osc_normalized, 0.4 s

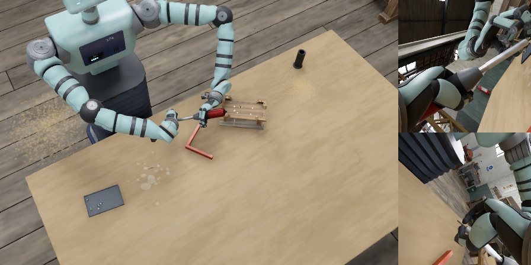R 440 147 106, -9 39 -92, -89 38 25, 2, tips 15 29 90, 16 49 91, 5 38 54. L 546 218 155, 62 -54 -57, -18 61 -77, 0, tips 13 -34 102, 18 -39 103, 5 -34 100. Base. Camera 1260 -231 1492, -44 27 -86, 51 86 0

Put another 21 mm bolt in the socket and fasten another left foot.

[0.000, -0.012, 0.025, 0.000, 0.000, 0.000, 0.88, 0.000, 0.000, 0.000, -0.001, 0.005, 0.006, 0.000, -0.005, 0.021, 0.016, 0.016, 0.008, 0.000, 0.000, 0.000, 1.00, 0.000, 0.000, 0.000, 0.000, 0.000, 0.000, 0.000, 0.000, 0.000, 0.000, 0.000, 0.000]
